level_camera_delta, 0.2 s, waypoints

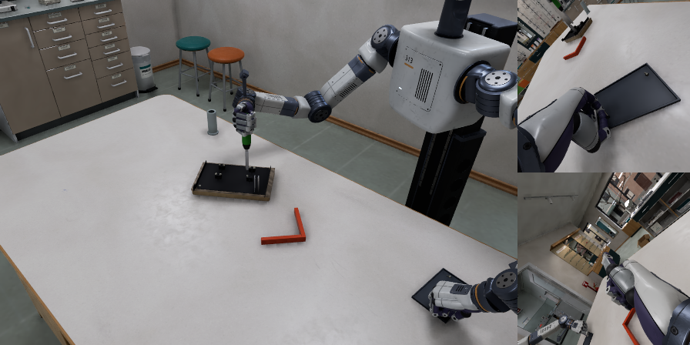R 3 574 1047, 67 -6 -74, -74 -4 -67, 0, tips 54 100 78, 22 34 62, 5 29 63, -11 30 68, -28 41 75. L 453 854 581, 0 100 0, 73 0 -68, 0, tips 18 -40 106, 20 -51 108, 7 -44 67, -10 -41 59, -21 -41 54. Base. Camera 856, 0 59 81, 100 0 0

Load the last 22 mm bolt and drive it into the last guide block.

R500500500499500500500t500500500i500501499m500503496r500502496l500501499 L506500506500500500500t501497498i500503498m500500500r500501501l500500500 B500500500
